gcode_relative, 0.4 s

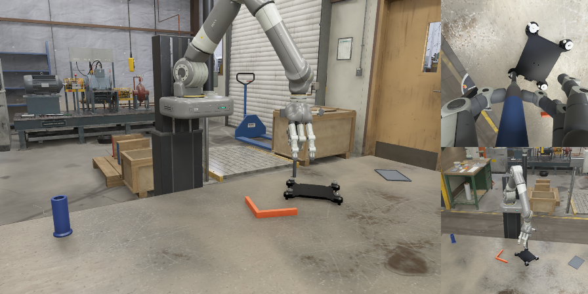R 485 221 152, 0 0 -100, 88 -47 0, 22, tips 0 -26 157, 30 94 176, 0 20 160, -30 94 176. Base. Camera 1335 -644 426, -83 52 -22, 53 85 0

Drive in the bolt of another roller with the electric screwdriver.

G91 G1 X0.0 Y0.0 Z0.0 A0.0 B0.0 C0.0 S7.7
